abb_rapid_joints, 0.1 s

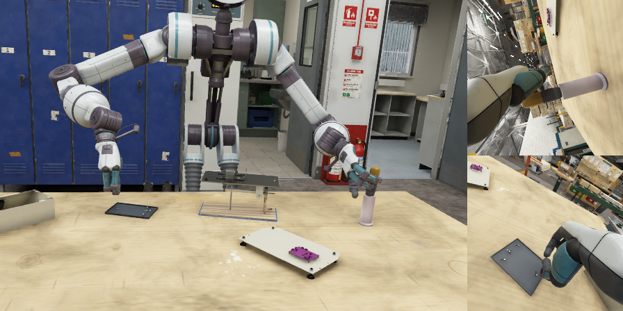R joints 33 66 -35 107 43 -47 44, 635 -413 64, 0 12 -99, 100 -5 0, 0, tips 24 46 133, 28 71 136, 9 54 92. L joints 29 40 -21 103 -19 -44 -11, 779 432 149, 58 74 -35, -80 59 -7, 0, tips 83 -118 99, 33 -101 129, 7 -105 137. Torso joints 517. Base. Camera 1966 -312 532, -95 20 -24, 19 98 6
T_ROB_R: MoveAbsJ [32.6,66.4,-35.0,107.2,42.8,-47.1,44.4], vmax, fine, tool0;
T_ROB_R: g_MoveTo 0.0;
T_ROB_R: Set_thumb [23.8,45.9,133.3];
T_ROB_R: Set_index [27.6,70.8,135.6];
T_ROB_R: Set_middle [8.8,54.1,92.4];
T_ROB_L: MoveAbsJ [29.4,40.1,-21.5,103.2,-19.2,-44.1,-10.8], vmax, fine, tool0;
T_ROB_L: g_MoveTo 0.0;
T_ROB_L: Set_thumb [83.1,-117.9,98.5];
T_ROB_L: Set_index [33.5,-100.8,129.4];
T_ROB_L: Set_middle [7.1,-105.1,137.5];
Set_torso [517.4];
Set_base [0.0,0.0,0.0];

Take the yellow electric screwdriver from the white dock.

T_ROB_R: Set_thumb [24.3,46.2,132.9];
T_ROB_R: Set_index [27.4,70.2,135.5];
T_ROB_R: Set_middle [8.8,54.2,92.6];
T_ROB_L: MoveAbsJ [29.1,41.5,-20.9,102.0,-18.2,-41.8,-10.4], vmax, fine, tool0;
T_ROB_L: Set_thumb [83.0,-117.9,98.6];
T_ROB_L: Set_index [33.5,-101.0,129.4];
T_ROB_L: Set_middle [7.1,-105.2,137.4];
Set_base [0.1,0.0,0.0];
